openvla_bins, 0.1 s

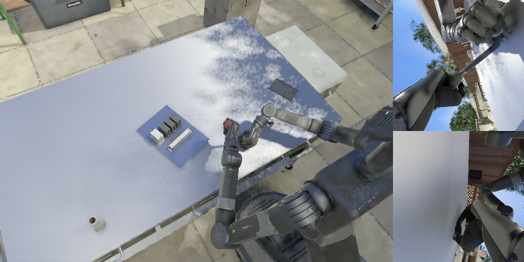R 215 64 1406, -84 35 42, 11 86 -49, 0, tips 18 39 106, 19 51 108, 7 45 63, -10 43 56, -22 42 51. L 125 -42 1306, -55 -55 63, -77 62 -14, 0, tips 35 -63 103, 20 -36 70, 5 -35 70, -9 -31 65, -21 -29 64. Base. Camera 1244, 4 -50 -87

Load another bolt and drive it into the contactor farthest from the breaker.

128 128 128 128 128 128 0 128 128 128 128 128 128 128 128 128 128 128 128 128 128 128 129 129 131 128 128 128 0 128 128 128 128 128 128 128 128 128 128 128 128 128 128 128 128 128 128
